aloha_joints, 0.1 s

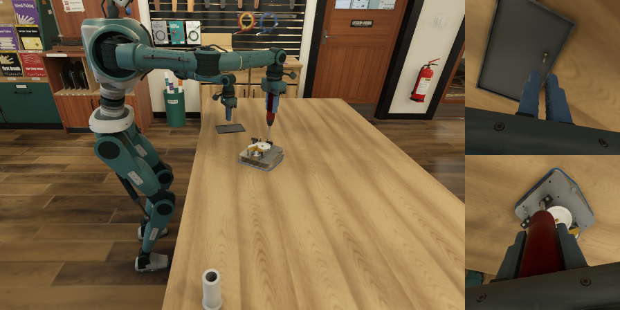R joints 87 25 -88 49 -93 89 7, 620 -236 216, -1 0 -100, 30 -95 0, 36. L joints 52 17 -64 73 52 -91 58, 509 90 51, 0 0 -100, -19 98 0, 9. Torso joints 431. Base. Camera 204 -1240 605, 21 84 -50, 97 -23 1
[0.913, 0.292, -1.113, 1.274, 0.910, -1.580, 1.018, 0.08, 1.516, 0.431, -1.533, 0.850, -1.620, 1.551, 0.117, 0.32, 0.431, 0.000, 0.000, 0.000]

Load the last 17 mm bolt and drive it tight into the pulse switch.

[0.914, 0.291, -1.113, 1.271, 0.911, -1.579, 1.017, 0.09, 1.508, 0.430, -1.534, 0.846, -1.620, 1.543, 0.114, 0.00, 0.430, 0.000, 0.000, 0.000]
